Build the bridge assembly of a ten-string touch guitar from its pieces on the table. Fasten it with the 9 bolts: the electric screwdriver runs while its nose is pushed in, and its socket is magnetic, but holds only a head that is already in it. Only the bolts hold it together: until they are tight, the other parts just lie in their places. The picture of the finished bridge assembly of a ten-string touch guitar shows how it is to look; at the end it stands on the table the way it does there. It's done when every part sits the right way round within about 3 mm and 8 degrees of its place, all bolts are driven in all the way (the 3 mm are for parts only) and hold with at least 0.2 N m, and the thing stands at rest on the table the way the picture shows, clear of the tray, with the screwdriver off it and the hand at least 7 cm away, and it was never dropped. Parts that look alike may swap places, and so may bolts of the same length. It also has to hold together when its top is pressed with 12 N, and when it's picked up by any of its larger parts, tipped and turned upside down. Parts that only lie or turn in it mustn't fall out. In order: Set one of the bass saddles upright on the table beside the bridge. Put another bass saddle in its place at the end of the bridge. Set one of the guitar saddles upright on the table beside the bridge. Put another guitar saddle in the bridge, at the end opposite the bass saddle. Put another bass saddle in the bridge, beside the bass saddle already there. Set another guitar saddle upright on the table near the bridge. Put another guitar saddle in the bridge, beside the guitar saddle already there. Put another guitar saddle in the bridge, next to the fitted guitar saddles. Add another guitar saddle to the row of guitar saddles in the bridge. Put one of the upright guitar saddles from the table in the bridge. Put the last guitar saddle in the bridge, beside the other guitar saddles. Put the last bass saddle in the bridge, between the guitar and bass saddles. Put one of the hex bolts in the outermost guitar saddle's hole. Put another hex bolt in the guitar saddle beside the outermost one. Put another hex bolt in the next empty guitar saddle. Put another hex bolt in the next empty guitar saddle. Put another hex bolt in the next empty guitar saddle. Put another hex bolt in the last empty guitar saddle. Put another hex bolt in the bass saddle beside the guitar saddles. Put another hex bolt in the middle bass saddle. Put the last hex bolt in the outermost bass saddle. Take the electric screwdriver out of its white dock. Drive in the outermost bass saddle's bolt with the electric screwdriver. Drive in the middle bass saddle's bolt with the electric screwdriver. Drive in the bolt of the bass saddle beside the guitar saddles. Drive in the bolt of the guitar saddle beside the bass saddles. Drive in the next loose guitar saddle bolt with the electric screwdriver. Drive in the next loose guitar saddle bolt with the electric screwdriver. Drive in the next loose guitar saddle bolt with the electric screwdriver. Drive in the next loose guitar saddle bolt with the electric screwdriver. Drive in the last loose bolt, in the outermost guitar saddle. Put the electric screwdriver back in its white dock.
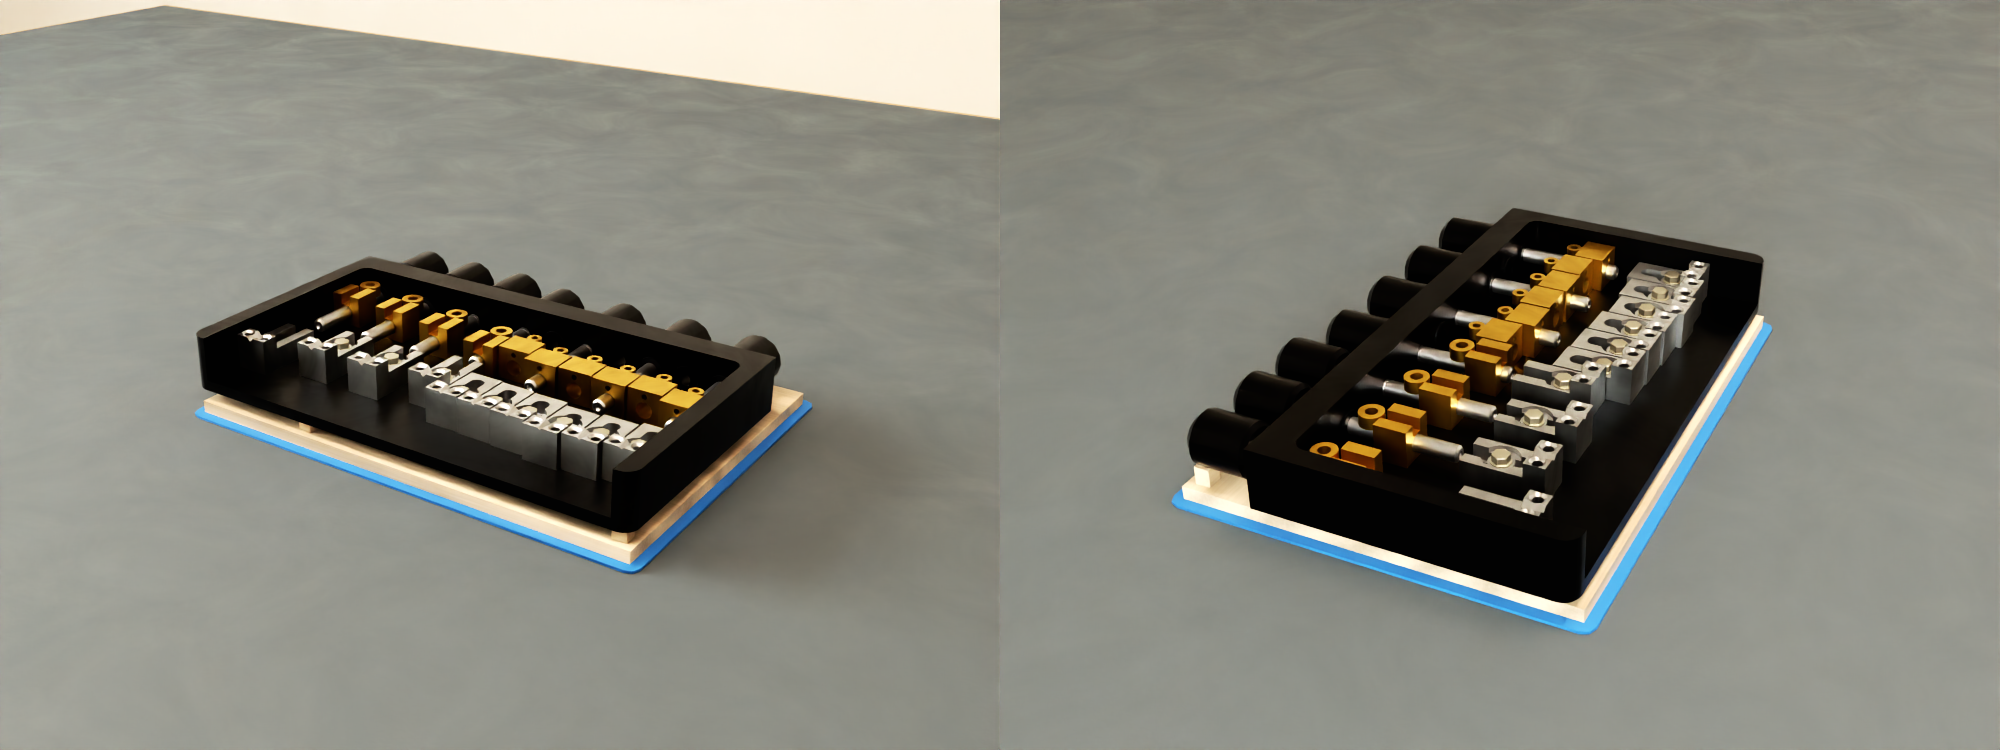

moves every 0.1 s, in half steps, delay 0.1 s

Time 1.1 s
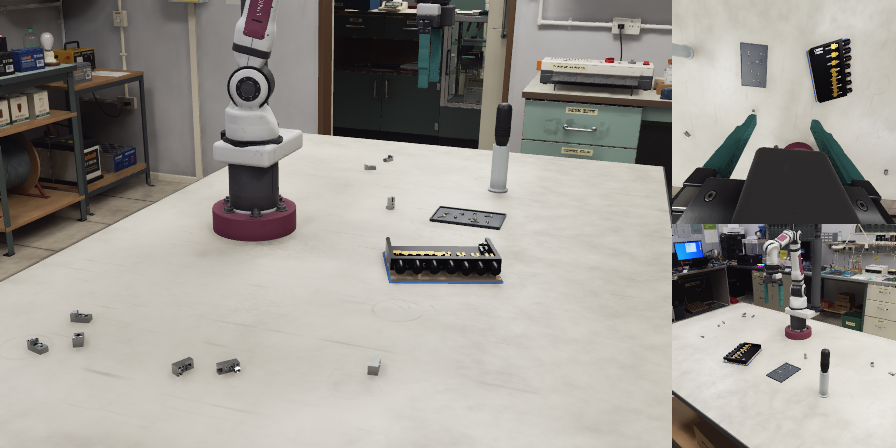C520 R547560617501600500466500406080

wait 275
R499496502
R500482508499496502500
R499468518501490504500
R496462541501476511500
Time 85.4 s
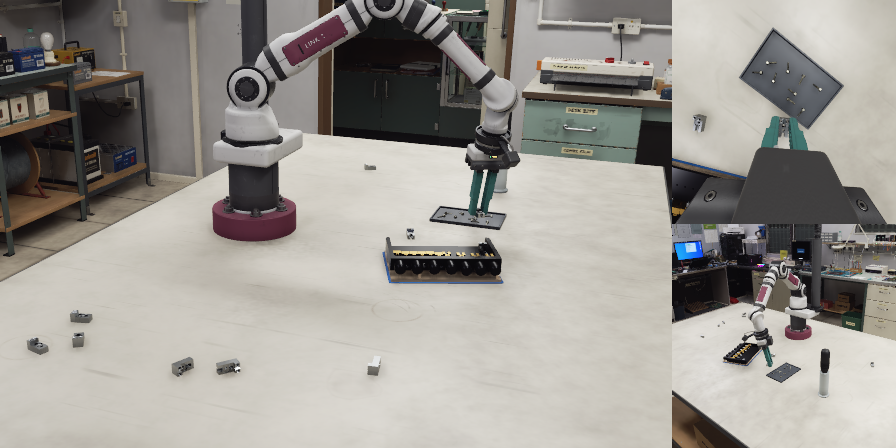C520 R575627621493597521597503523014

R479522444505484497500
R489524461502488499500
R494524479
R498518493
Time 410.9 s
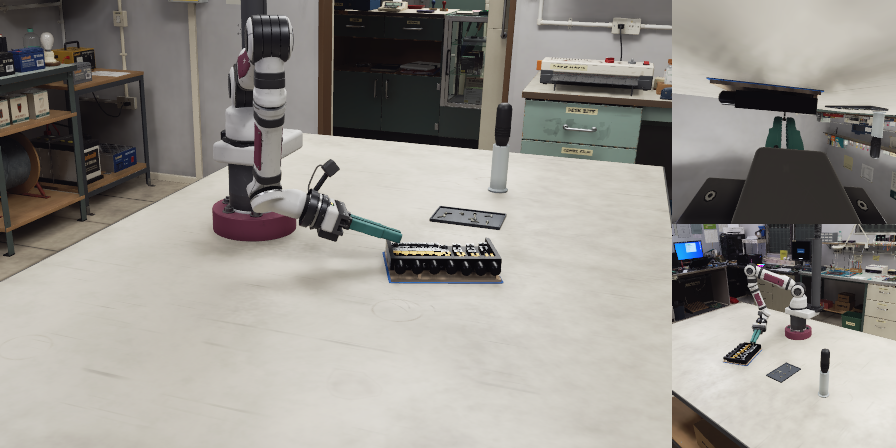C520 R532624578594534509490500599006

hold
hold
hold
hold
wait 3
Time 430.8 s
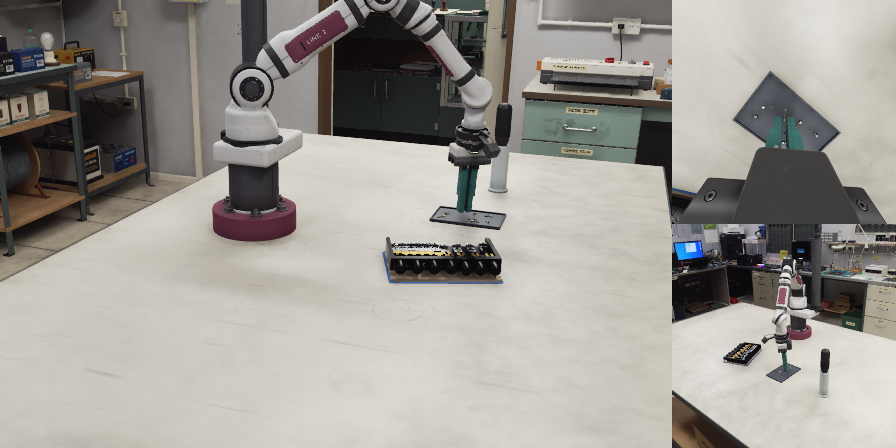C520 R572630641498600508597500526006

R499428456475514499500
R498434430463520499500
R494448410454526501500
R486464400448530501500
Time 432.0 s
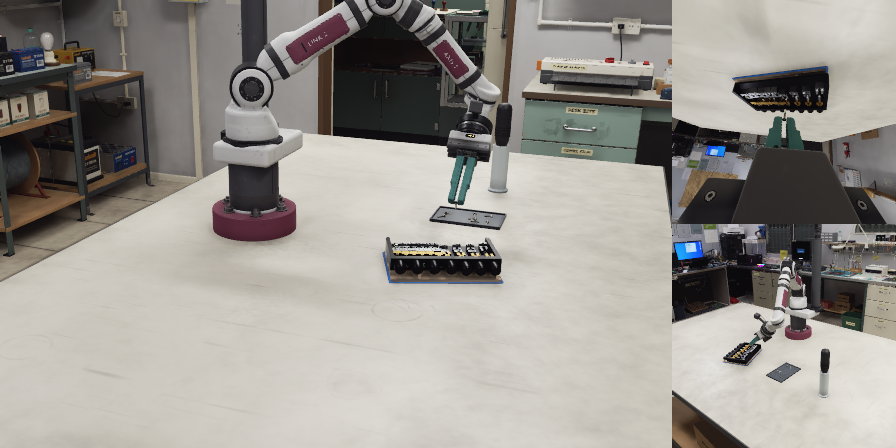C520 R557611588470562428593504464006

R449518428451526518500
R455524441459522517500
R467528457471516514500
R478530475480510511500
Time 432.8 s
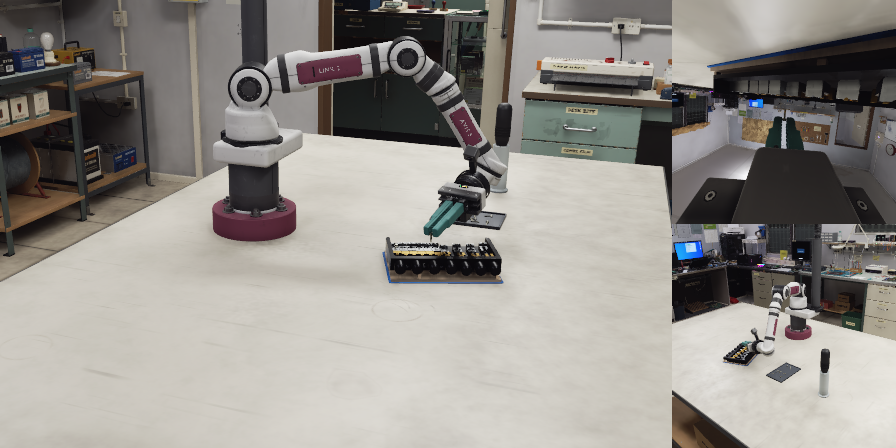C520 R545619571446524419583500444006

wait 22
R499502502
R491506508
R468518524
R444530540
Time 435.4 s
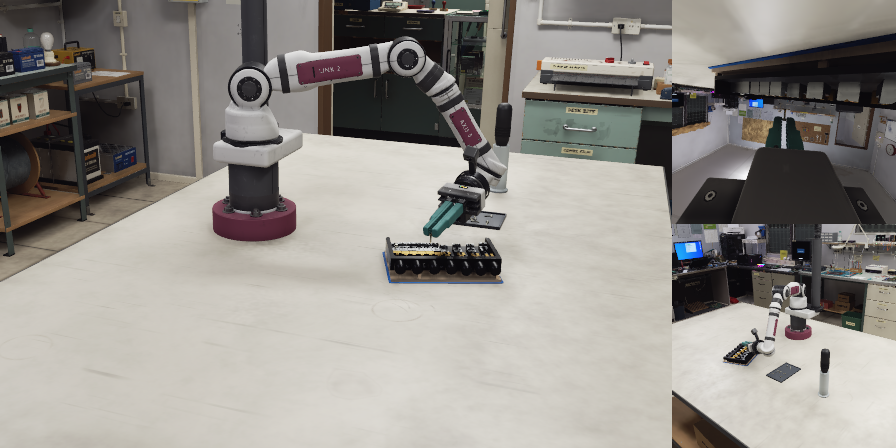C520 R545619571446524419583500444006

R440528540
R459516525
hold
R497500503500502500500
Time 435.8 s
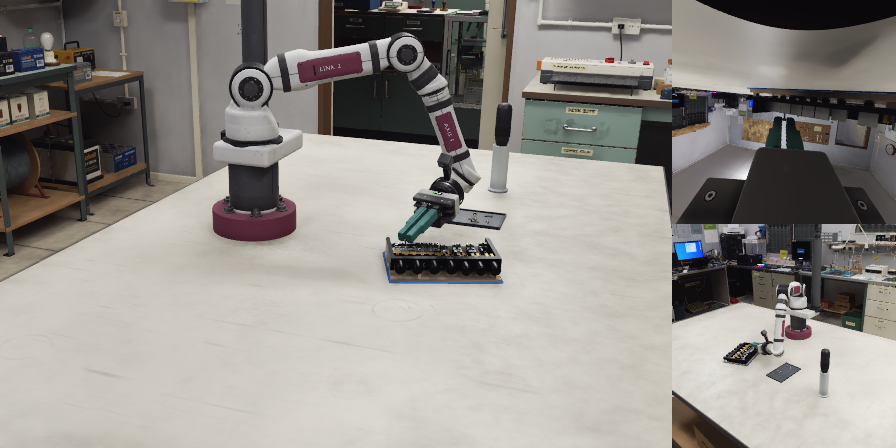C520 R534624578447524419583500445006

hold
hold
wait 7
R500500500499500498500
hold
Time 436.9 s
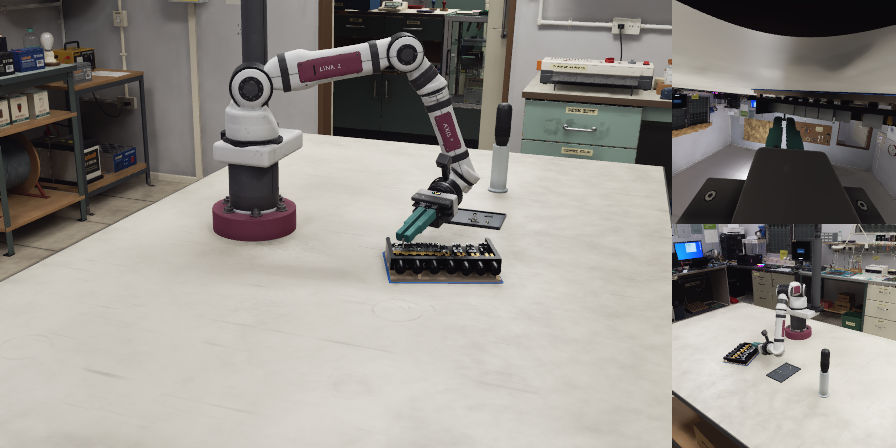C520 R534624579446524419583500444006

hold
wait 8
R500504500
R500510500
R500508500
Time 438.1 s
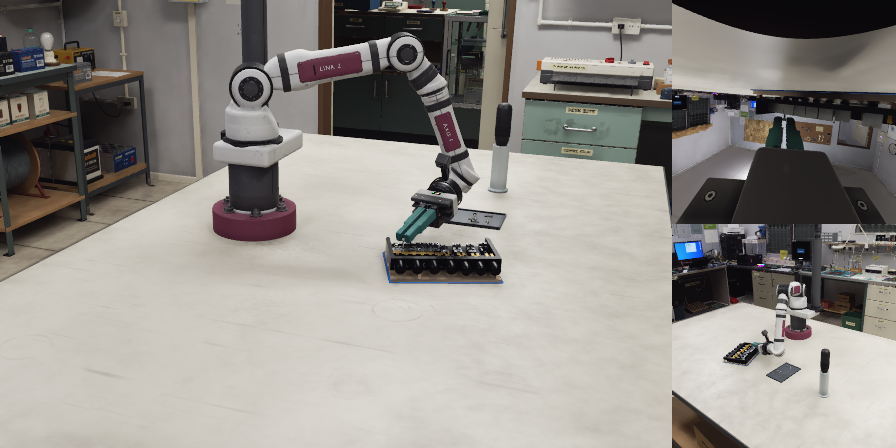C520 R534625579446524419583499444006

R500504500
hold
hold
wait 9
R500500500500500500515
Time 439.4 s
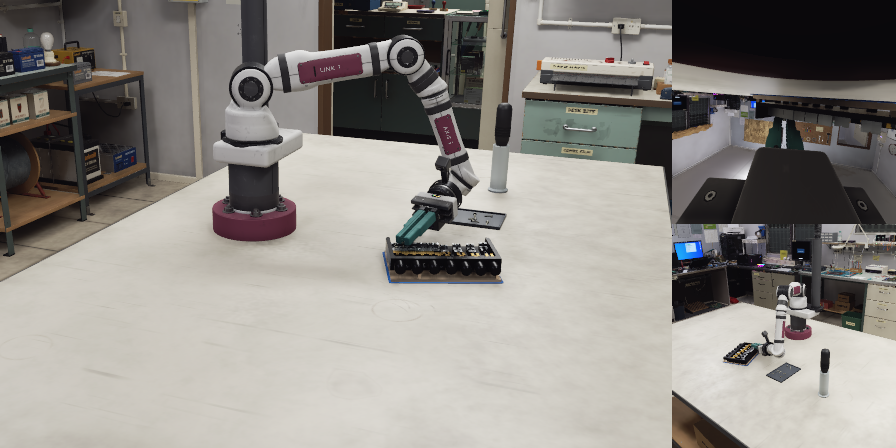C520 R534626579446524419583499444006

R500500500500500500504
hold
hold
hold
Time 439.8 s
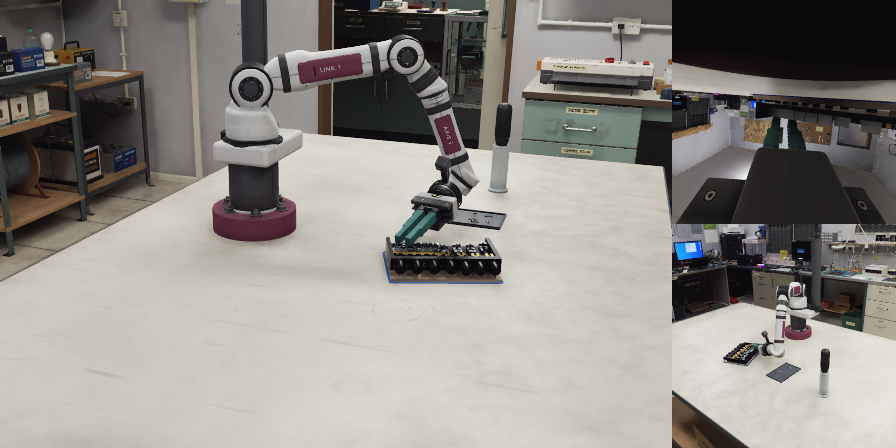C520 R534626579446524419583499444010

hold
R500498500
R503486505499500498500
R507472511498500491500
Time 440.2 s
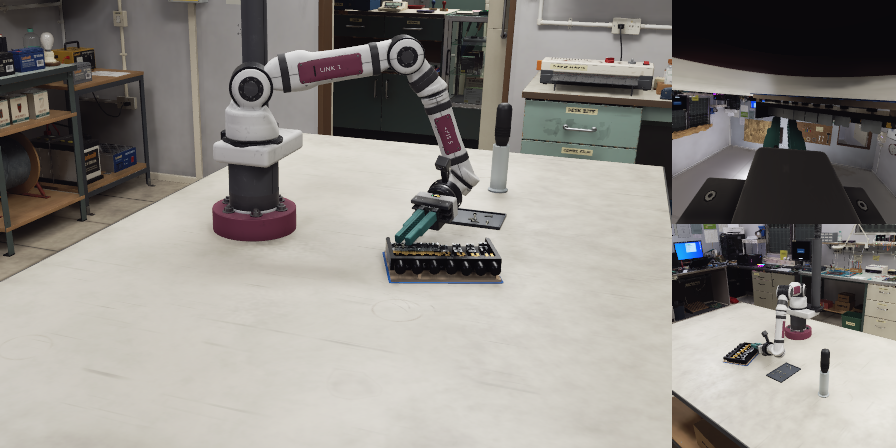C520 R534625579446524419583498444010

R514468515495504474500
R523472520491506455500
R531478522488508442500
R536484526488510436500
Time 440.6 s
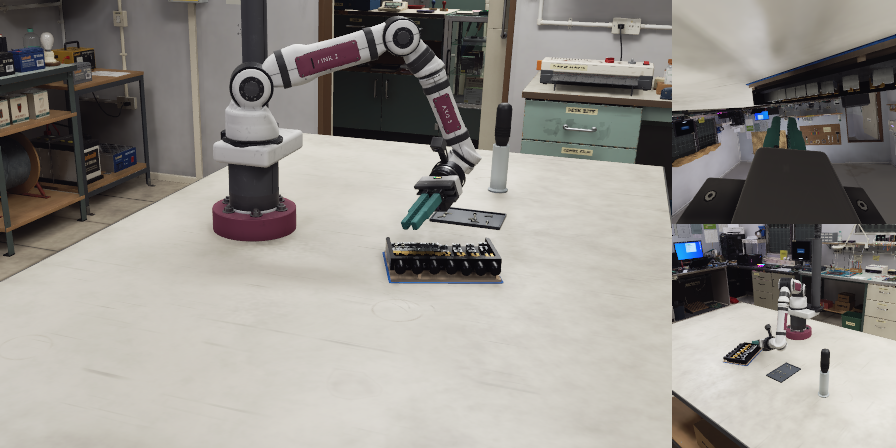C520 R538619582451533419578476443010

R537490530491514434500
R538492532494518436500
R538494532496520436500
R540496533499522435500
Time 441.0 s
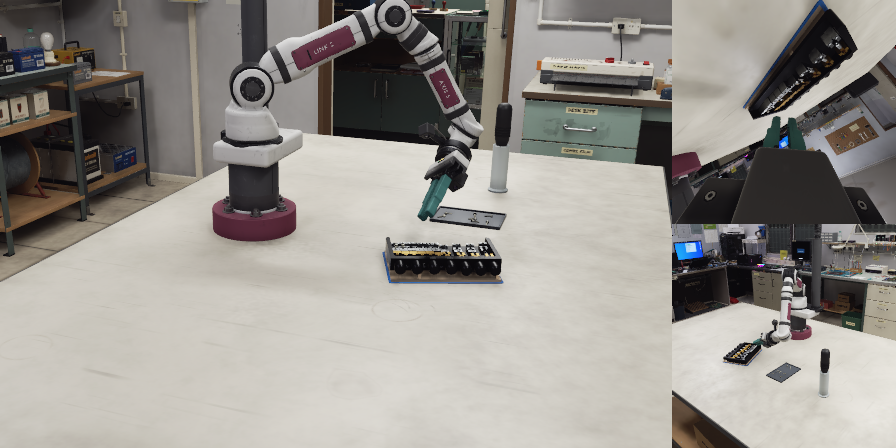C520 R546617589463550422550440438010

R541498536501526435500
R543498538504530439500
R542498542506532439500
R539500543509534442504
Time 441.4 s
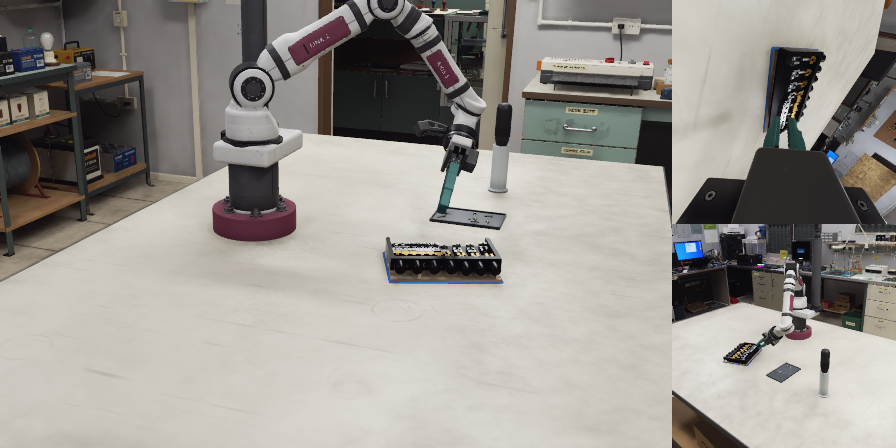C520 R555616597475565429505427432010

R541500546511536443500
R544500549514540446500
R541502552518544449497
R540504556519546451500
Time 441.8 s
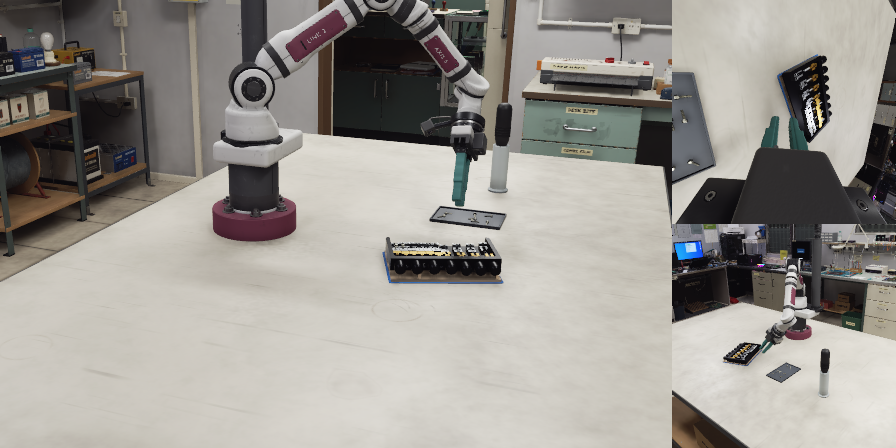C520 R564616607486579441457441432014

R537504557520548456500
R535506559523550459500
R531510562524552463500
R531512564526556468500
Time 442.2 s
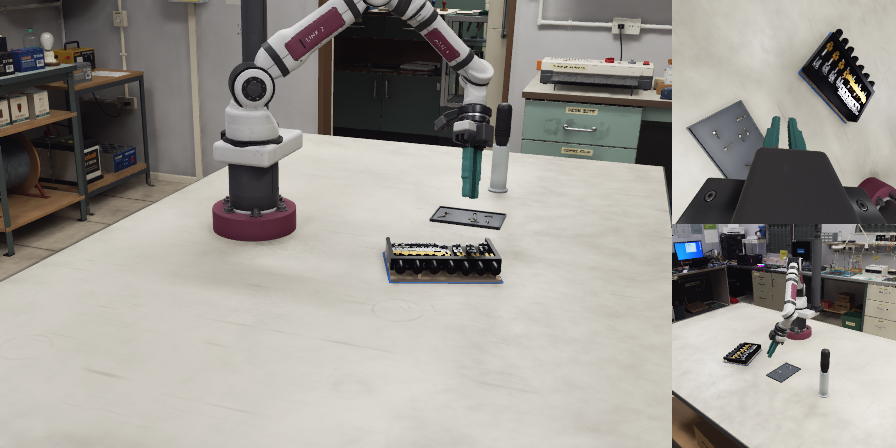C520 R571617620495590457420471448011

R528516565527558473500
R522520565528558477500
R517524562527556481500
R512528556525552487500
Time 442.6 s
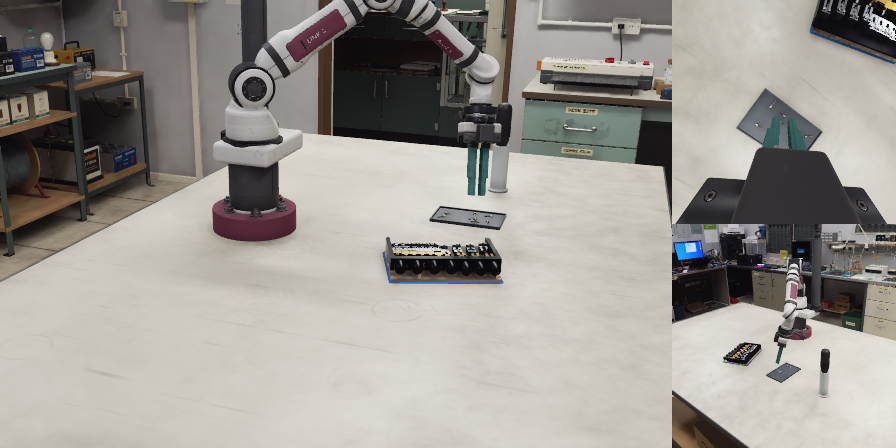C520 R577620634498597476401494485011

R508534544521544492500
R505540533516534494500
R502538520511522497500
R500532508506510500500
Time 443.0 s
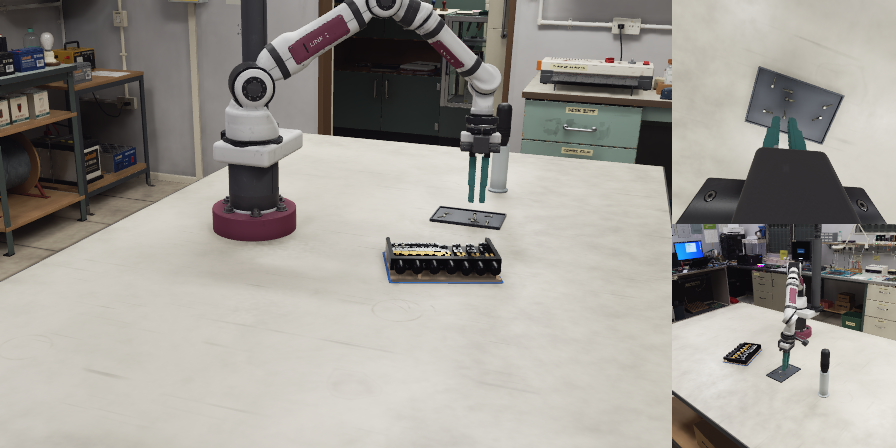C520 R578628642499599489401500514011

R499520502504504499500
hold
hold
R500500500
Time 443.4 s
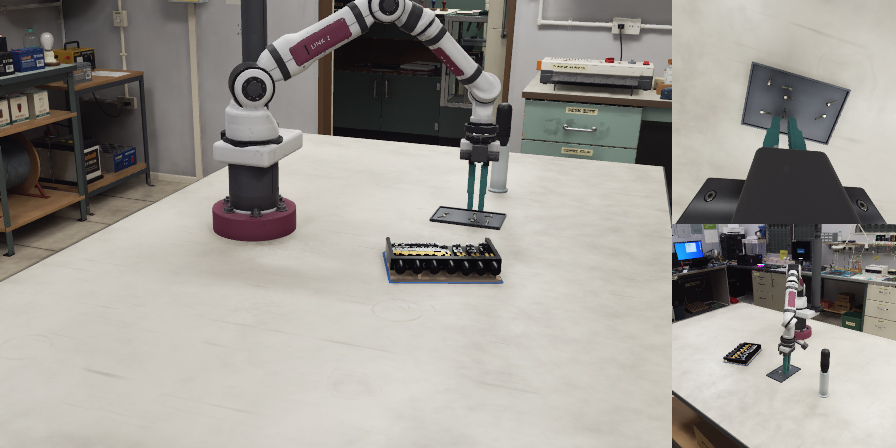C520 R578631643499600492402500518011

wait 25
R500504500
R499514502500498500500
R499518502
hold
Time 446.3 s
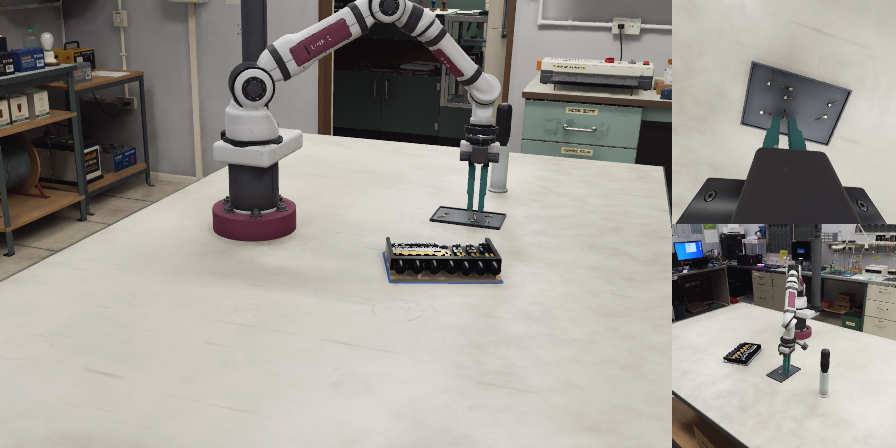C520 R578632643499600492401500517011

R500504500
hold
hold
hold
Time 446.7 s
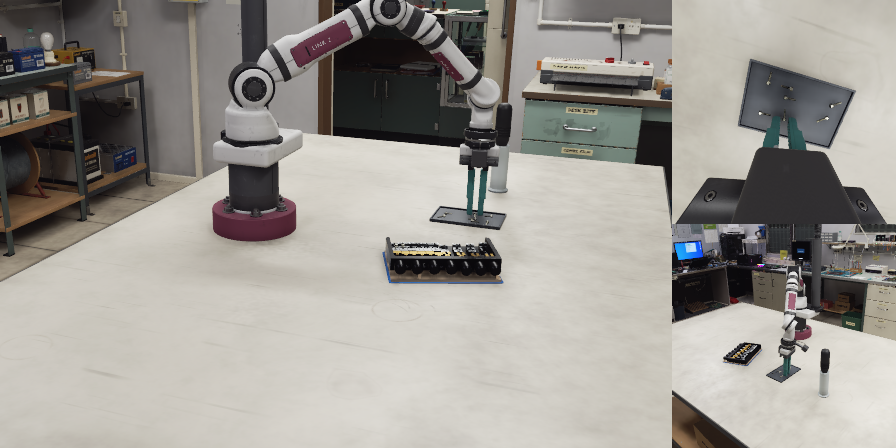C520 R578634643499600492401500516011

hold
hold
hold
hold
R500500500500500500489
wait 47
R500496500
R500482500
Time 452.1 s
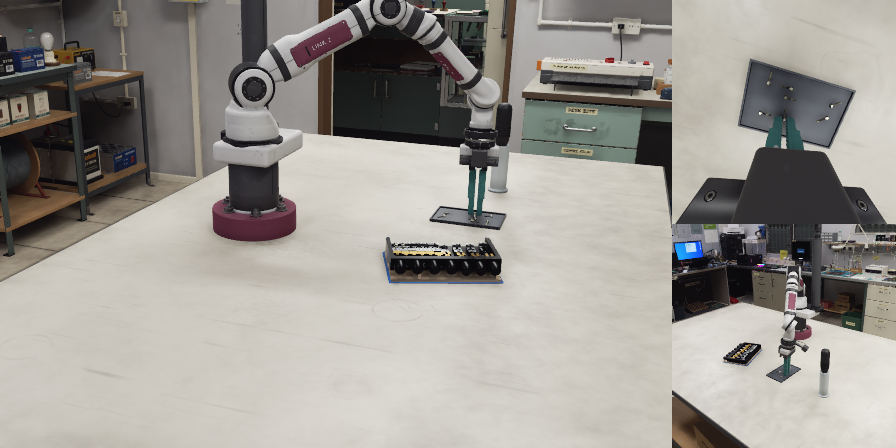C520 R578634643499600492401500516006

R499464496501502498500
R497444482506508495500
R496432463511514491500
R495436442518524482500
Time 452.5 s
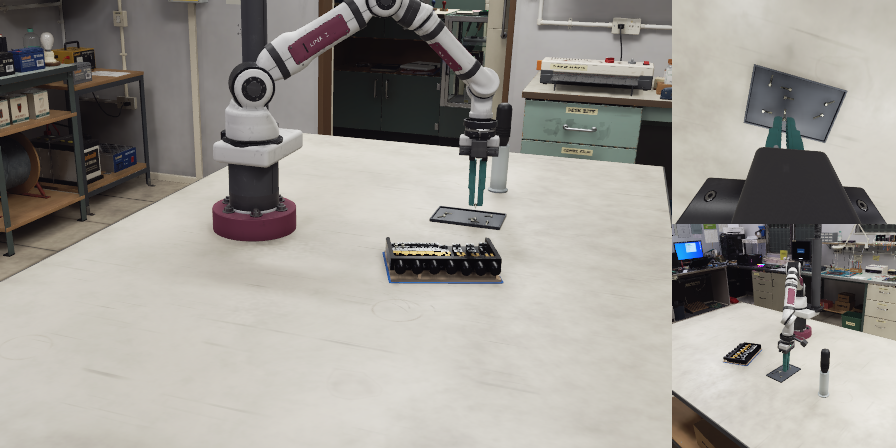C520 R578627642501600494402502519006

R490446424524532476500
R484458414528536475500
R482470413528536475500
R479480423524534476500
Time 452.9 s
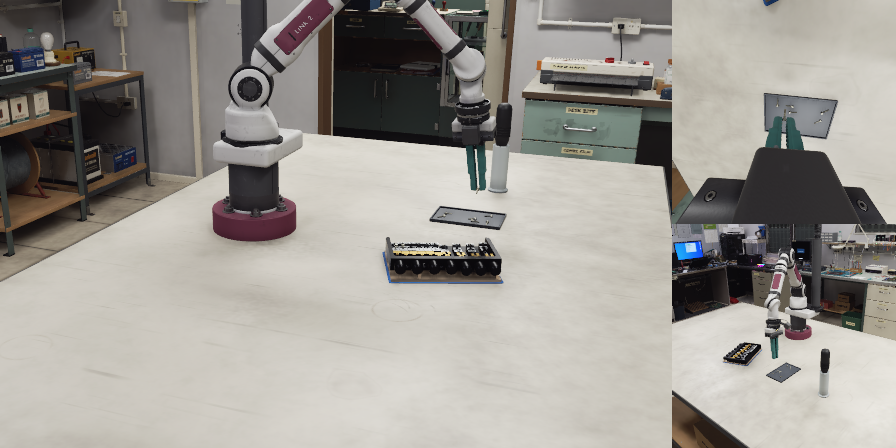C520 R576615627518598509409513541006

R477488432519530479500
R478492441517526480500
R479494446516524482500
R480496450515522484500
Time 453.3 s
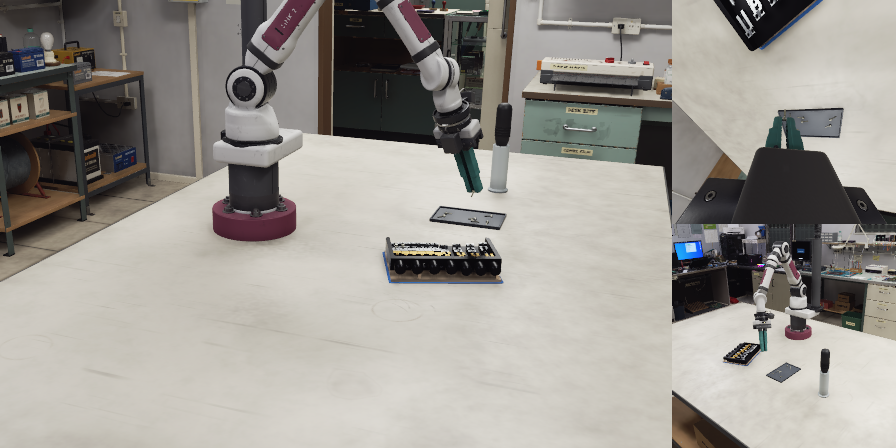C520 R571611612537591519424518562006

R479496452516522482500
R474496448517524480500
R467496442518528476500
R459496435521532471500
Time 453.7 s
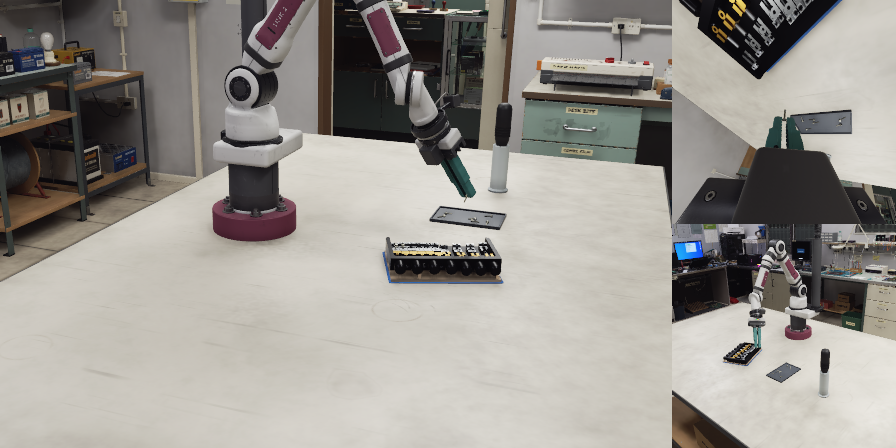C520 R566610601553582522438519576006

R451498427523534465500
R444502422526536462500
R440508423527538460500
R436514428525538459500
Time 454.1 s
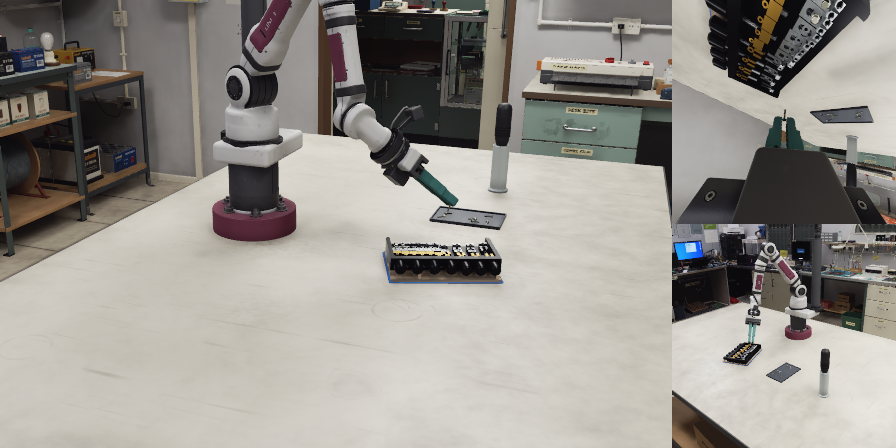C520 R555610586576562520464515592006

R440518436522534461500
R449522449519528464500
R459526463516520469500
R473528477511512478500
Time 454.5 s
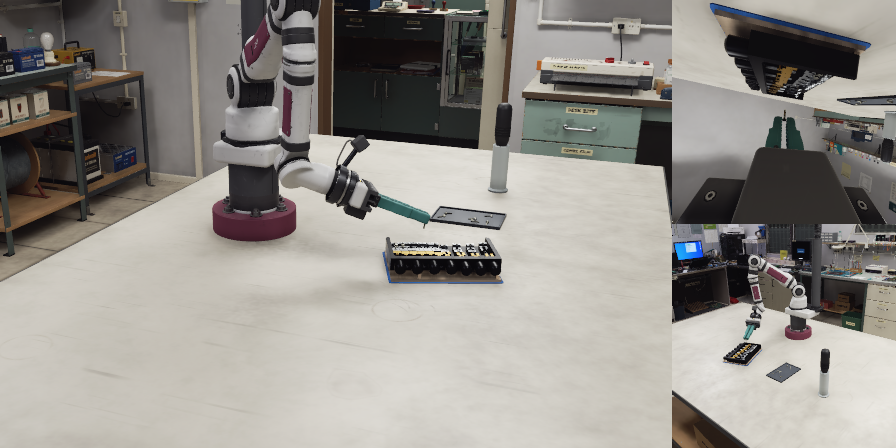C520 R542614572594534507491505599006

R487526488508508488500
R495516494
hold
hold
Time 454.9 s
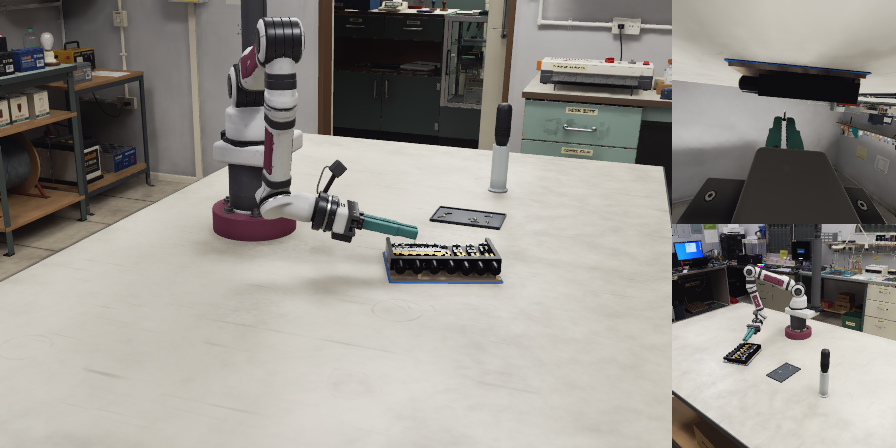C520 R538618568597523502498500600006

hold
hold
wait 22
R499502502
R500508515
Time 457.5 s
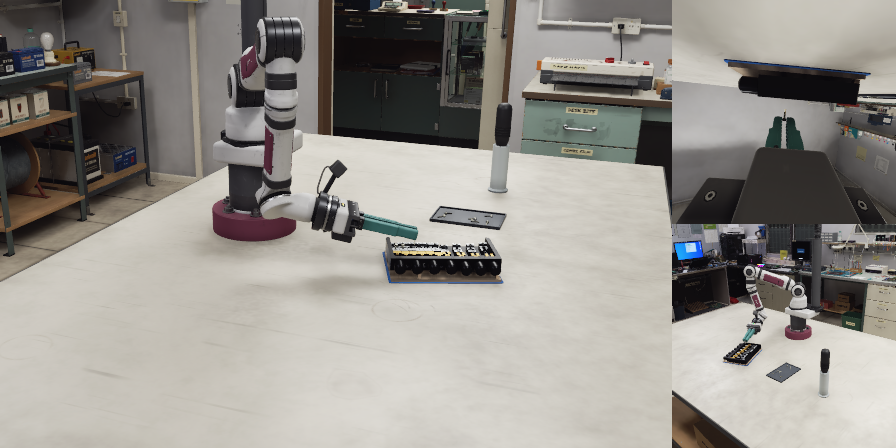C520 R538618568597524502498500600006

R502522540
R501532559
R499528552
R498514527
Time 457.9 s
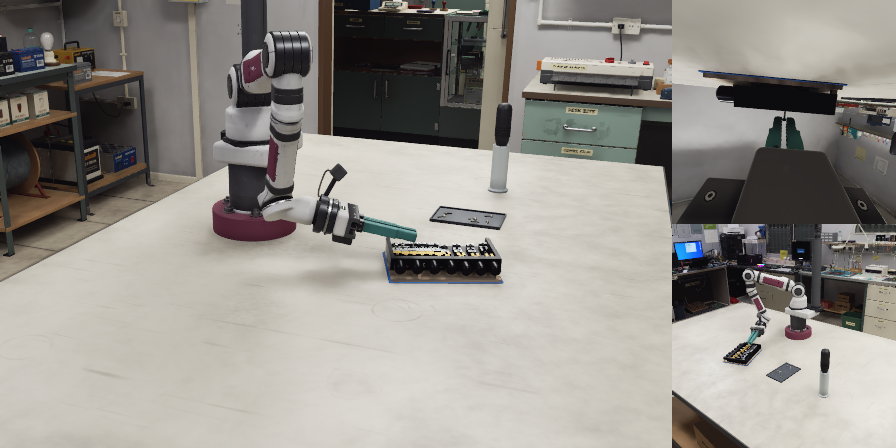C520 R539623576597523501499500600006

hold
hold
R500500500
hold
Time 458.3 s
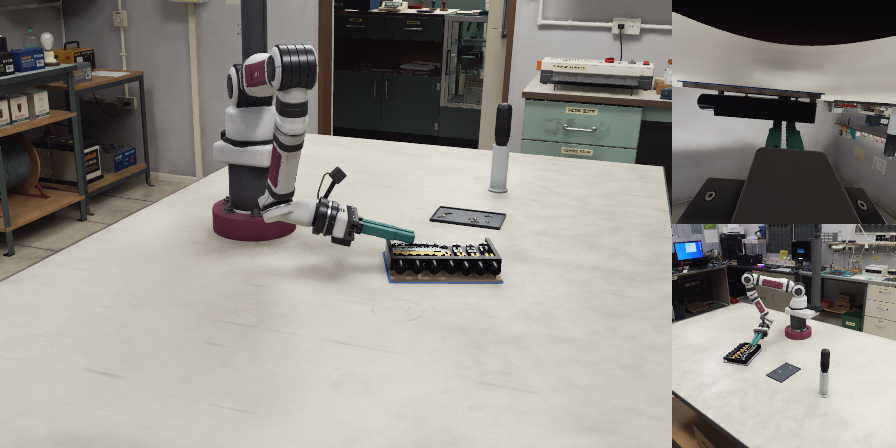C520 R538624579597523502498500600006

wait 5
R500504500
R500508500
R500508500
R500506500
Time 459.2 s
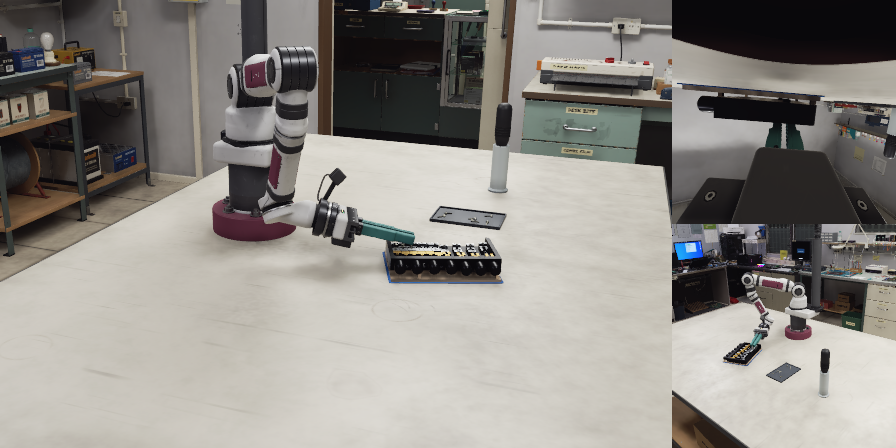C520 R538625579597523502498500600006

hold
hold
hold
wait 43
R500500500500500500515
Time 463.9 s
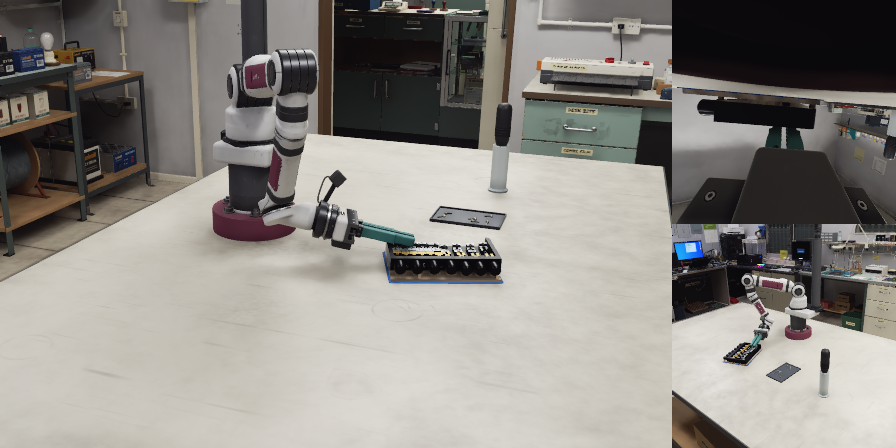C520 R538626579597523502498500600006

R500500500500500500504
hold
hold
hold
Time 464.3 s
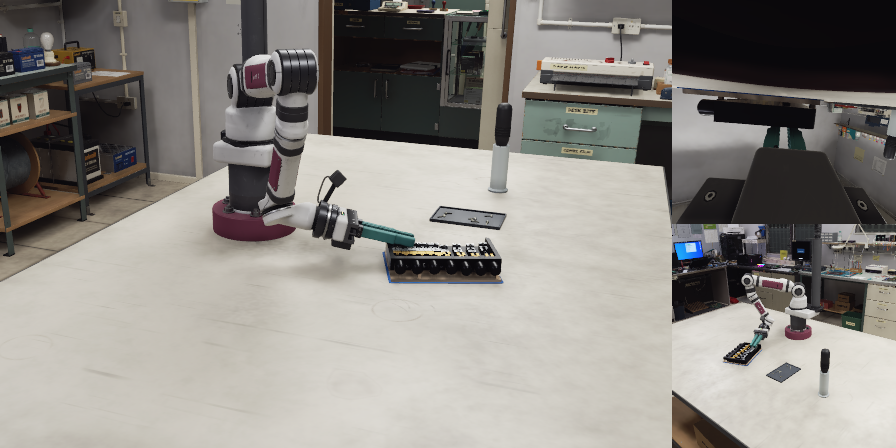C520 R538626579597523502498500600010

hold
R500498500
R496486501
R495472503499498504500
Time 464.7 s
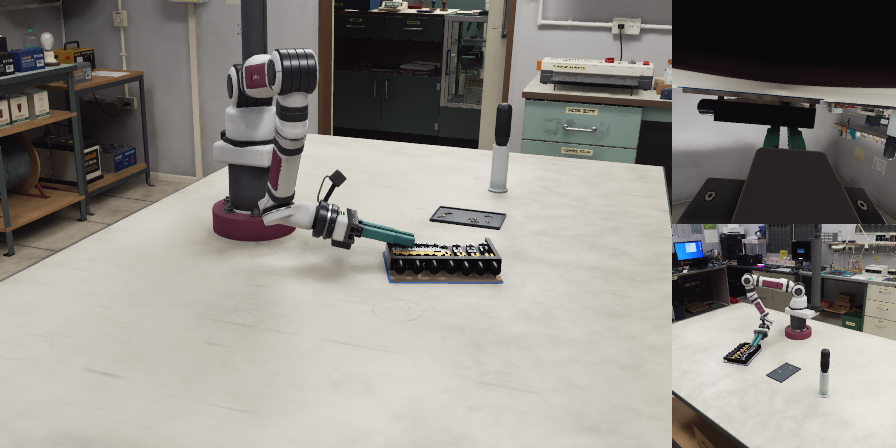C520 R538625579597523502498500600010

R512466510493492517500
R535464523484482533500
R554470537477476541500
R561480546477472543500
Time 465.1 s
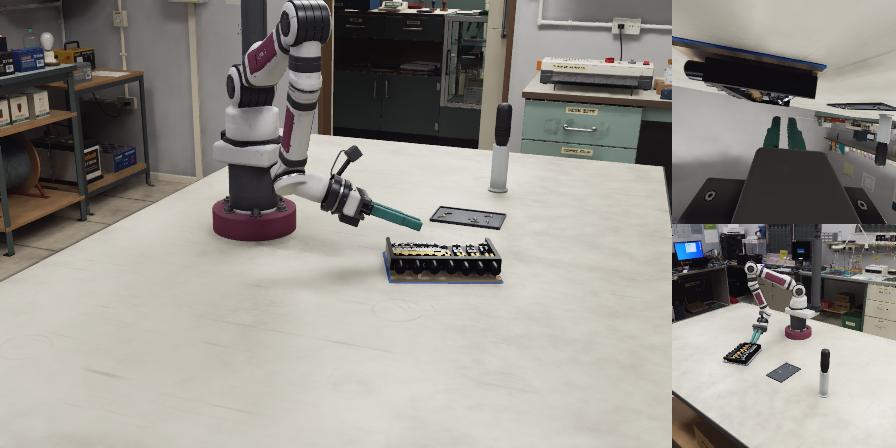C520 R543618583591540508489507599010

R563488546477470543500
R559494545477470541500
R556496548476472539500
R554496550476470537500
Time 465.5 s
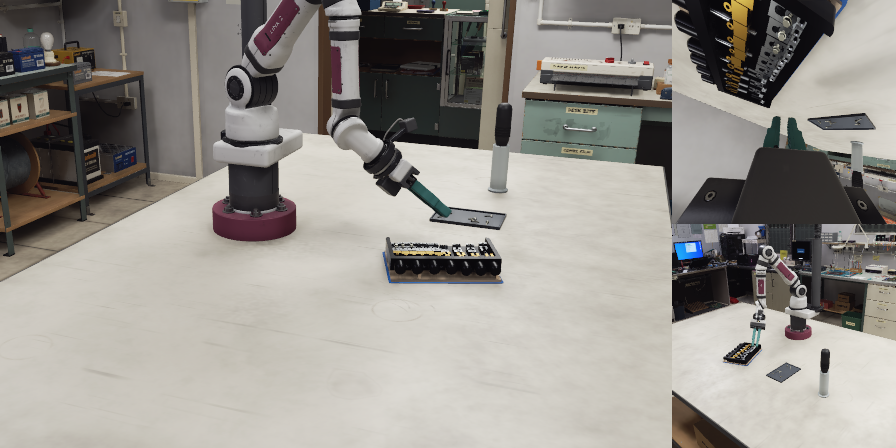C520 R556616593571568516464517592010

R549496546480474532500
R541500537484478526500
R531502530487482521500
R522502525488484517500
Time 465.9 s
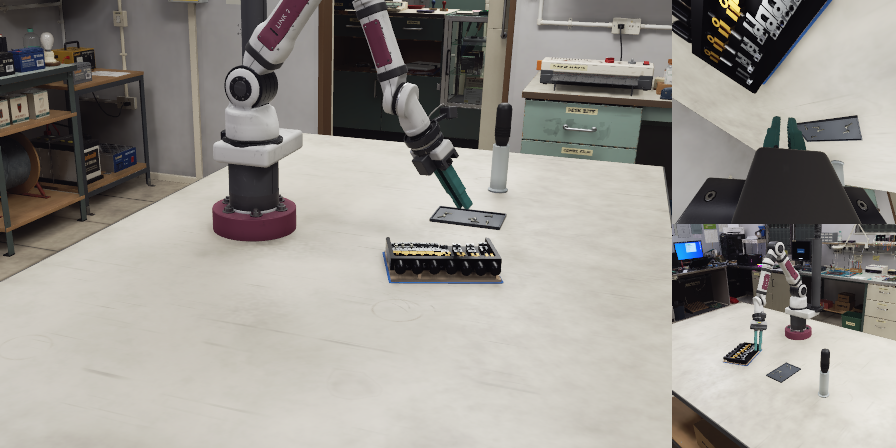C520 R566616602551584515444519581010

R518502522492486514500
R516504522492488512500
R516504524492488514500
R518502524492488514500
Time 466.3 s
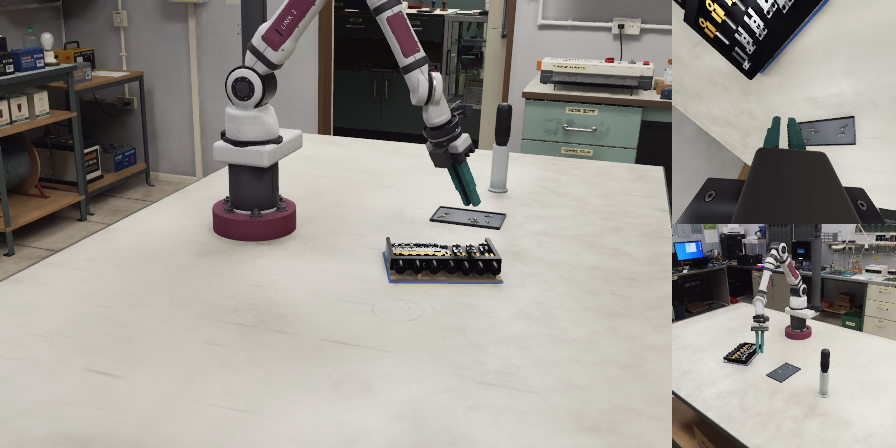C520 R570617607541590513434519573010

R519504527491486516500
R524508532488482517500
R527512544485478523500
R529516555481472530500
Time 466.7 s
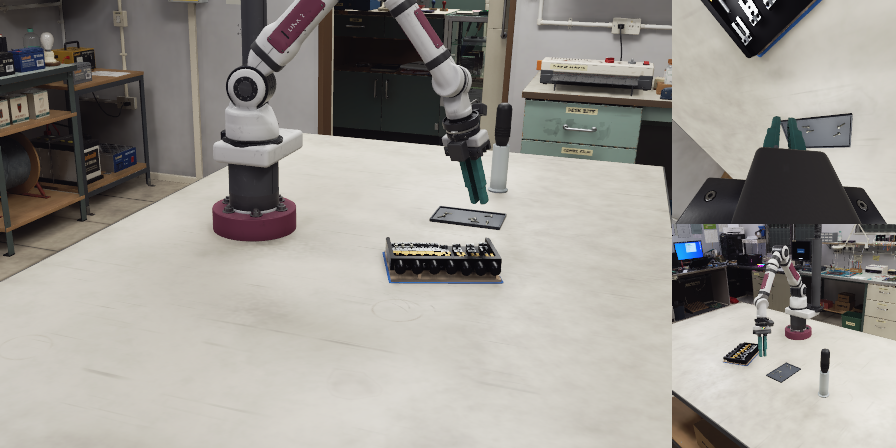C520 R575618613527596510424515563010

R530524561476470530500
R528532561476470530500
R520540550482474526500
R512544535488482517500
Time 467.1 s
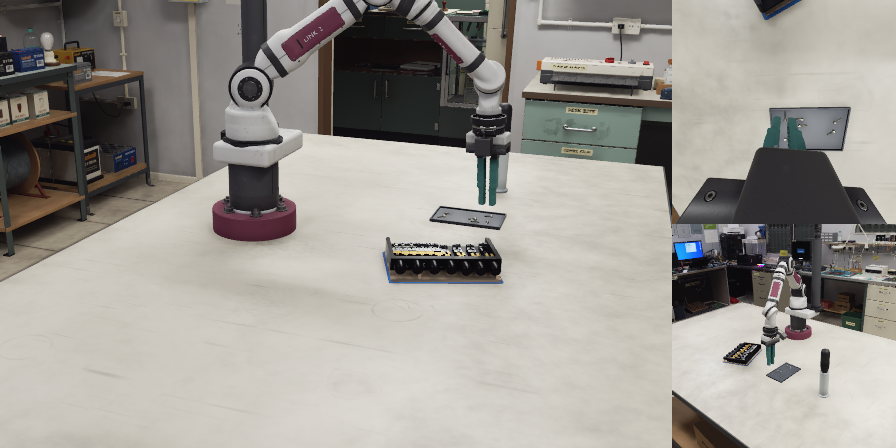C520 R581623626503600496410505544010

R506540521493490508500
R503532509497494503500
R503520503
hold
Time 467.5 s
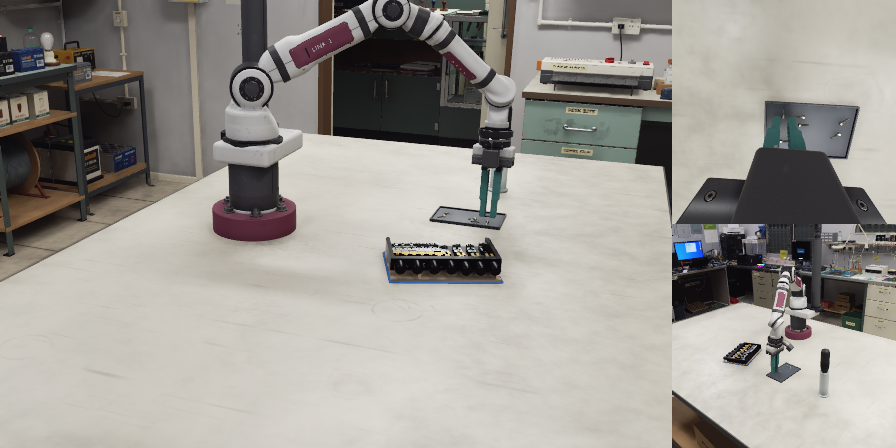C520 R582631630497600491407500537010

hold
hold
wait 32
R500502500
R500510500
